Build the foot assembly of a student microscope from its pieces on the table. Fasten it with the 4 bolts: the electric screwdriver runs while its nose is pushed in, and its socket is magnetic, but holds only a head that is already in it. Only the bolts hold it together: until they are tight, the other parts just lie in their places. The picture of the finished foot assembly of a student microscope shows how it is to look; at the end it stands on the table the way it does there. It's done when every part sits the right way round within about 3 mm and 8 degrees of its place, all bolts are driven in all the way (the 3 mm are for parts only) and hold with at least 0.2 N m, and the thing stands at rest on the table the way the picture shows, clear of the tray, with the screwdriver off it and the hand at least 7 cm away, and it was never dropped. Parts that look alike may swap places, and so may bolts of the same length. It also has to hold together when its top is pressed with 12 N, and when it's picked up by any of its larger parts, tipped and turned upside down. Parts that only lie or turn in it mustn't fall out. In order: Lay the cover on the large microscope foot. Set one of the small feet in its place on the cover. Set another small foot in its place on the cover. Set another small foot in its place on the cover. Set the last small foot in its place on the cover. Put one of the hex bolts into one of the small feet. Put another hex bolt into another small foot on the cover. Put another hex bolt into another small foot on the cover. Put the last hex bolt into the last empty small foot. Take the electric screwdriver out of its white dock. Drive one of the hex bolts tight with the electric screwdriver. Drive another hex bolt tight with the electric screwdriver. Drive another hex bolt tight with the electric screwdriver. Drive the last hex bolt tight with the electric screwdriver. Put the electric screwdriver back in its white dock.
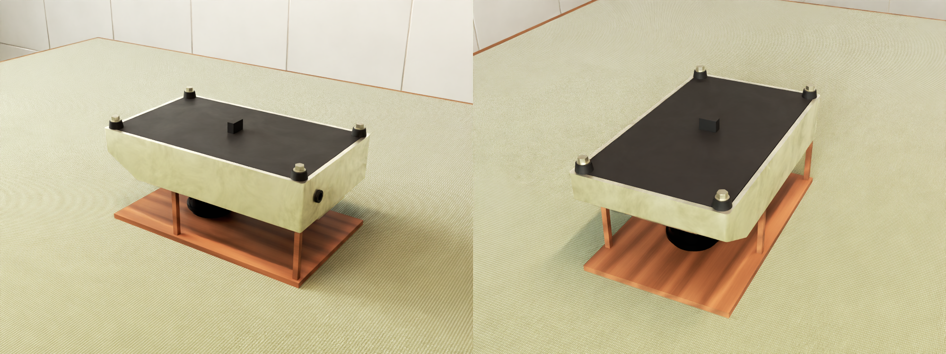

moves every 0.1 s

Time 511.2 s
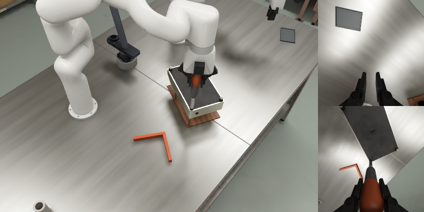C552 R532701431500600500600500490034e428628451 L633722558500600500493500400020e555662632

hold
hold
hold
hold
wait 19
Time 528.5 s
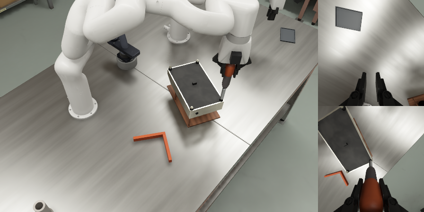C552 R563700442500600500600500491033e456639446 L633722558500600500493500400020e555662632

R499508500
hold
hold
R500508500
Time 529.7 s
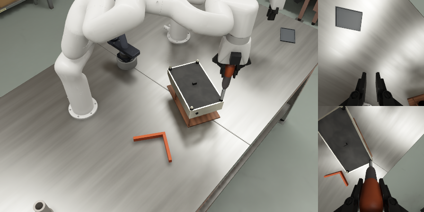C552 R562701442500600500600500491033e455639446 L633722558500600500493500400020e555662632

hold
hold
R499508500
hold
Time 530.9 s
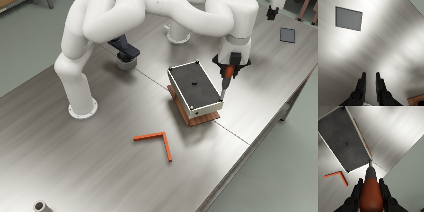C552 R562701442500600500600500491033e456639445 L633722558500600500493500400020e555662632

hold
hold
hold
hold
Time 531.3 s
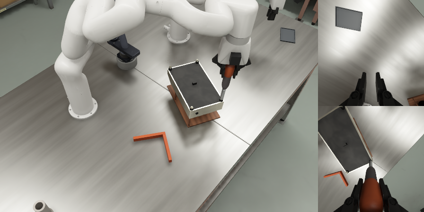C552 R562701442500600500600500491033e455639446 L633722558500600500493500400020e555662632

Re501500508
hold
R500509500
hold
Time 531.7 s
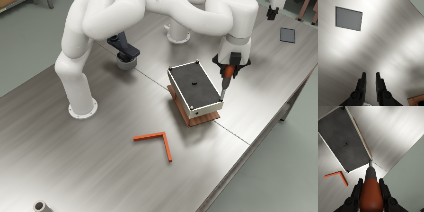C552 R562701442500600500600500491033e456639448 L633722558500600500493500400020e555662632

hold
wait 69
R499508500
R499505500
R499500500
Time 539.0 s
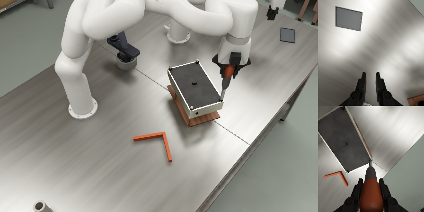C552 R562701442500600500600500491033e455639448 L633722558500600500493500400020e555662632

R500489500
R498480505502499500500
R492473519505497500500
R487473534508494500500
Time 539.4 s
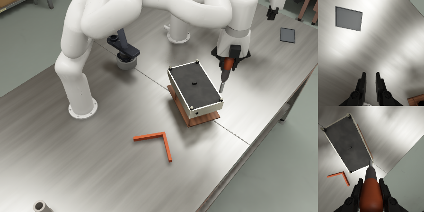C552 R560693447501600505600500494033e454638448 L633722558500600500493500400020e555662632

R482483543511491500500
R479490546513490500500
R480493547514490500500
R480496548513490501500
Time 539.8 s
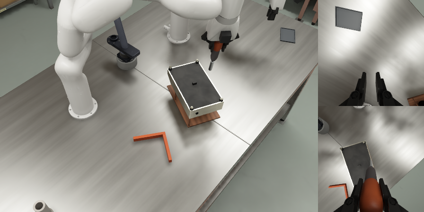C552 R552690467498597523600500508033e447634450 L633722558500600500493500400020e555662632

R481499544512491502500
R484501538510493501500
R488507529506496501500
R492511519503498501500
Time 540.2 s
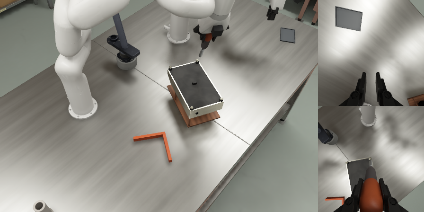C552 R546692482494594533599500517033e443633452 L633722558500600500493500400020e555662632

R496509508502499500500
R498506501
hold
hold
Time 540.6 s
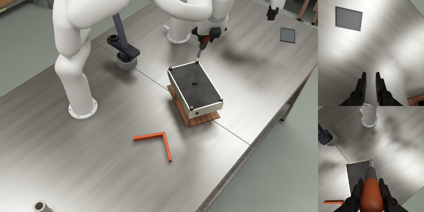C552 R545695483494594534598500517033e442632452 L633722558500600500493500400020e555662632

hold
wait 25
R500501499
R499504499
R499506498
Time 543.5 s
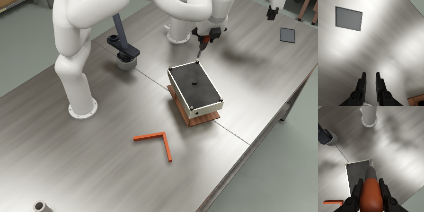C552 R545695482494594534598500518033e442632452 L633722558500600500493500400020e555662632

R499506498
R500505498
R500504499
R500503499
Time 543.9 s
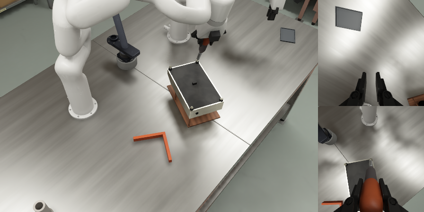C552 R545698482494594534598500518033e442632452 L633722558500600500493500400020e555662632

R499504500
R499503501
R499502502
R499501503
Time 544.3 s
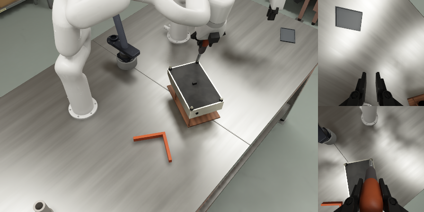C552 R544700482494594534598500517033e442632452 L633722558500600500493500400020e555662632

R499502503
R500502503
R500502502
R499502501
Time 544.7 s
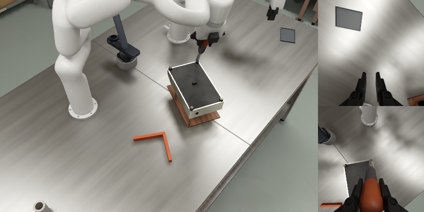C552 R544701483494594535598500518033e442632452 L633722558500600500493500400020e555662632

hold
hold
R500501500
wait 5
R499500503498500500500
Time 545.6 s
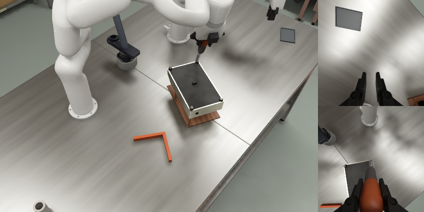C552 R544701483494593535598500517033e442632452 L633722558500600500493500400020e555662632

R498499507496500499500
R496498514492500497500
R494497519487501496500
R492498523484501494500
